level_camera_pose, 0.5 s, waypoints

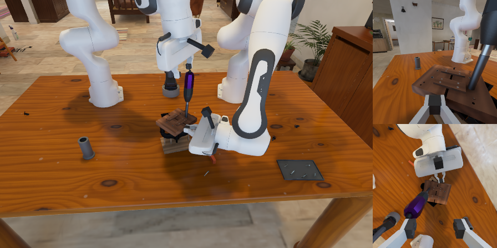R -6 304 655, 13 99 -4, -52 4 -85, 56. L 11 524 620, -95 1 32, 32 0 95, 0. Camera 669, 1 63 78, 100 -1 0
R498576414513599496448504415056 L503631405405501532532500595000

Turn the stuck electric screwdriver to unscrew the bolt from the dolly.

R498576414512599497448503415056 L499631407411500545545500589000
